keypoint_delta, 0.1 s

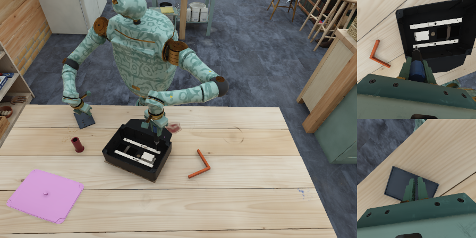R -517 1042 920, 13 95 30, 91 1 -42, 9. L -70 850 647, -2 100 -1, -73 -1 68, 27. Base. Camera 1083, 3 76 65, 100 -4 0

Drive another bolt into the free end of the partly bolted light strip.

R500500500496500502504500498 L499501500520501483481500519
